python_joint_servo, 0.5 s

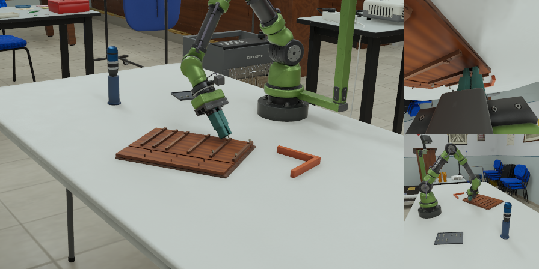R joints 6 33 8 116 28 57 29, 349 132 39, -13 59 -80, -98 -21 0, 6. Camera 1341 1396 598, -55 -76 -33, -81 58 2
arm.servo_j([0.111, 0.573, 0.147, 2.021, 0.494, 0.999, 0.507])
arm.gripper.move(0.006)

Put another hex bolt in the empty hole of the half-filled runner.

arm.servo_j([0.071, 0.560, 0.128, 2.029, 0.485, 0.951, 0.557])
arm.gripper.move(0.000)
